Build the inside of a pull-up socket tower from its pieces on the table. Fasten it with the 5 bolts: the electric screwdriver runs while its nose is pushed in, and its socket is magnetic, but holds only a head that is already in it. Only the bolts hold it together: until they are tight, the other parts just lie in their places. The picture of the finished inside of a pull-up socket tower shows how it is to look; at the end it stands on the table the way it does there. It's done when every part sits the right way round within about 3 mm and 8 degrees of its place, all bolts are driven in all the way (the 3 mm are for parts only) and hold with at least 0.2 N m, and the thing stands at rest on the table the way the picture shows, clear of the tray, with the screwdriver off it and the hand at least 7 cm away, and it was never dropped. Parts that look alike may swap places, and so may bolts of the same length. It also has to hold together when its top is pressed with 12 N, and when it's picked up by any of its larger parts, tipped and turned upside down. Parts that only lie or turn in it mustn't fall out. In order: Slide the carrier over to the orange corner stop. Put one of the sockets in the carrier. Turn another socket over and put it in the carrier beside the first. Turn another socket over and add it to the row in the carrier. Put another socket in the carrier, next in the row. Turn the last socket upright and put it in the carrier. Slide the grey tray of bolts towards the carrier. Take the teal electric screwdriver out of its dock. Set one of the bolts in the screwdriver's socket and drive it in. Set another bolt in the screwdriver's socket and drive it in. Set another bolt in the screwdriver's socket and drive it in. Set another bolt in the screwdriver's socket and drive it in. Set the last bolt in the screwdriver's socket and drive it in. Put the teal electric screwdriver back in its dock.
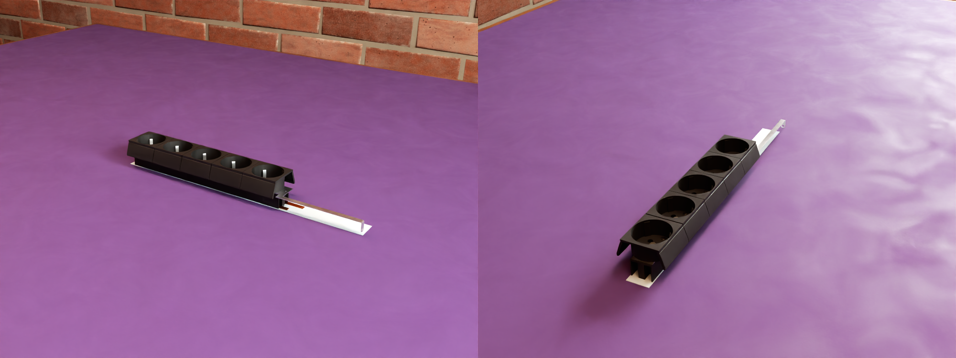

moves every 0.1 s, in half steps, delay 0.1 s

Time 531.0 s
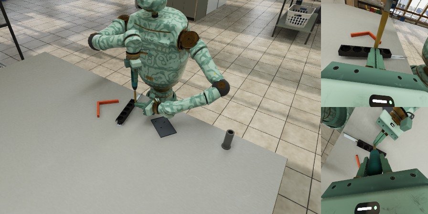C540 R471658494500600499537499407032e415625537 L470698494415524546548501588002e582660483

hold
hold
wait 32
R501498502498508501500
R501500502498524501500
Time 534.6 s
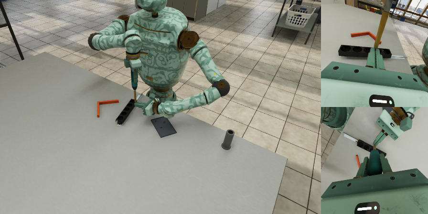C540 R470658494500600499537500407032e415625537 L469698494415524546548501588002e582660483

R501500502499536498500
R500500503499540498500
R500500503497540500500
R501500502500540500500
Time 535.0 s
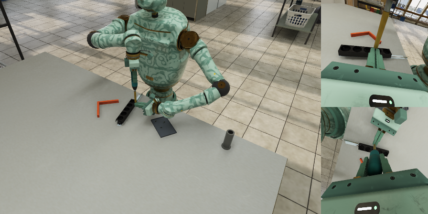C540 R470658494499600499512499401032e414622538 L470698494415524546548501588002e582660483

R501500502500540500500
R500500503500540500500
R500500503500540500500
R500500500500540500500
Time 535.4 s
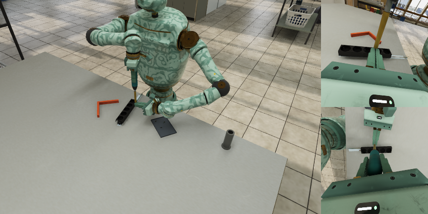C540 R470659494499600499483498401032e413618538 L469698494415524546548501588001e582660483

R500500500500540500500e501490502
R501500502500540500500
R500500503500540500500
R500500503500540500500
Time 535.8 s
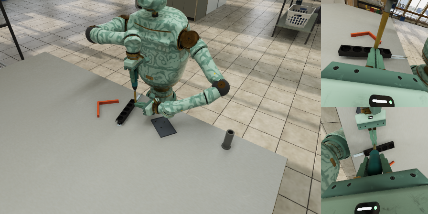C540 R470659493499600499455498411032e413615539 L469698494415524546548501588002e581660483

R500500500500540500500
R500500500500540500500
R501496502500540500500 L501498502
R501496502500540500500
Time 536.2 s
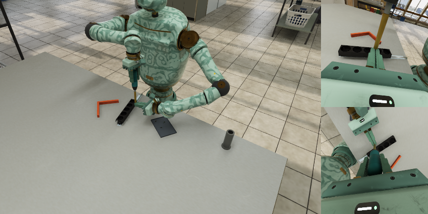C540 R470659493499600499431498427032e413611540 L469698494415524546548501588001e581660483

R500496503500540500500
R500498503500538500500
R498496501500536500500
R501496502500532500500
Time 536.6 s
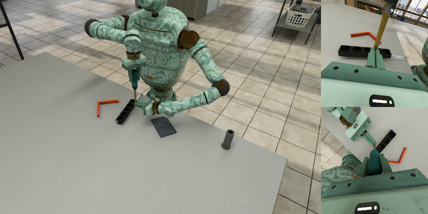C540 R469659493499600499413498450032e413607540 L469697494415524546548501588002e582660483

R501496502500524500500
hold
hold
hold
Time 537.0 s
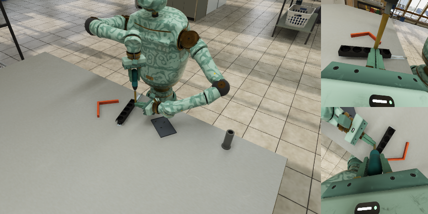C540 R469659493498600499407498462032e413605541 L469697494415524546548501588001e582660483

hold
hold
hold
hold
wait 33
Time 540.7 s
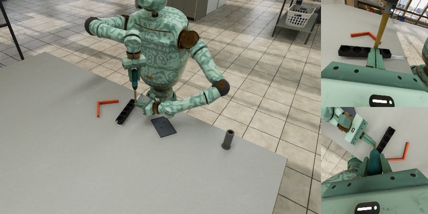C540 R469659493498600499407498462032e413605541 L469697494415524546548501588001e582660483

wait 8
L501500502500500500515
L500500500500498500510
hold
hold
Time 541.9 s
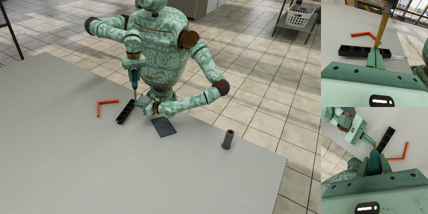C540 R469659493498600499407498462032e413605541 L469698494414524546547501588001e582660483

hold
hold
hold
hold
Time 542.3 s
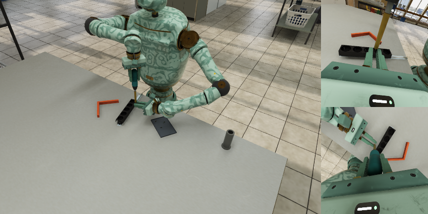C540 R469659493499600499407498462032e413605541 L469698494414524546547501588011e582660484

L500500503
R498492504 L503510500499502498500e501512504
R491490512 L499522498498502497500
R477506526 L469524493492500483500
R464526538502500499500e452522520 L437516491486500473500e437482458
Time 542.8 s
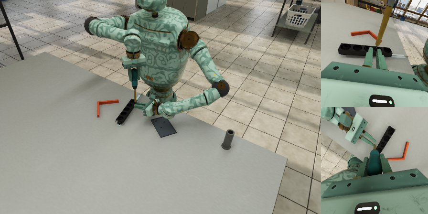C540 R468658494498600499407498462032e412604541 L470700494415525546548501588011e581662484

R456540547 L420508491483500468500
R456542544503500500500 L428508492484500469489
R472538532503500500500 L455512494488500479500
R488530517 L484520499494500489500
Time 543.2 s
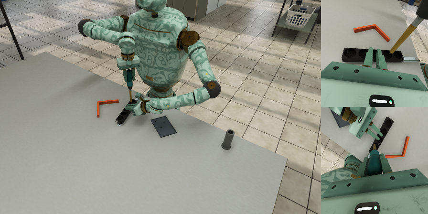C540 R460665502499600500407499462032e402609546 L455703492422546543548500588004e566656475

R499516506 L500520500
L501512502
L501506502
L501504502
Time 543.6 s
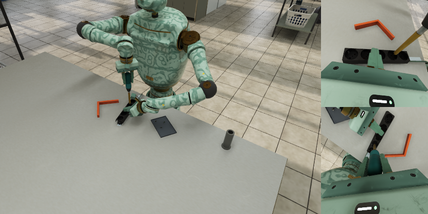C540 R459670504499600501407499462032e400612547 L453706492425551542548500588000e562656473

L502504499
L500502500
hold
hold
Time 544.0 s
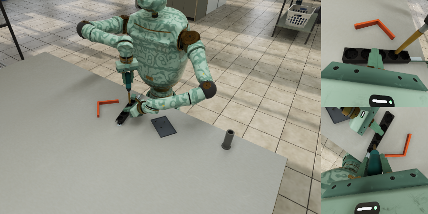C540 R459670504499600501407499462032e400612547 L453707492424550542548500588000e562656474

hold
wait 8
L501504502499500498500
hold
hold
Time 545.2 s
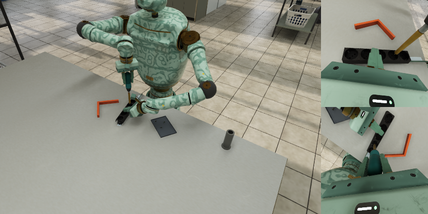C540 R459670504499600501407499462032e400612547 L453707492424551541548500588000e562656474

hold
hold
hold
hold
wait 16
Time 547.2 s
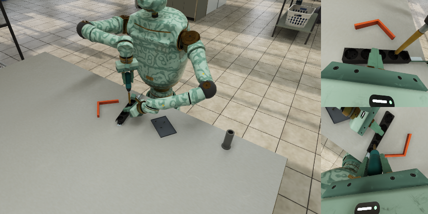C540 R459670505499600501407499462032e400612547 L453707492424551541548500588000e562656474

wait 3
R498508501
R497520500 L501506502
R500524500
R500518500
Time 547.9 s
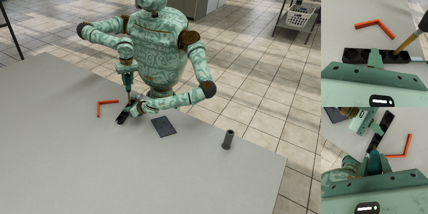C540 R458673504499600501407499462032e399614547 L453707492424551541548500588000e562656474

R501510502
R501504502
R500502500
hold
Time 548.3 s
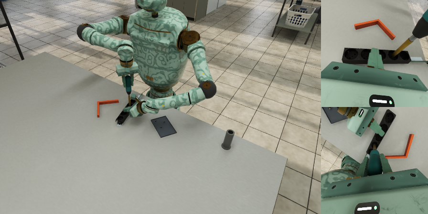C540 R458675504499600501407499462032e399616547 L453707492424550541548500588000e562656474

R500500500
R500498497
R502498499
R503498500
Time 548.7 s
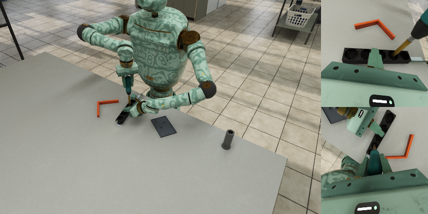C540 R458675504499600501407499462032e399616547 L453707492424550541548500588000e562656474

hold
R502498503
R500498503
R497498502
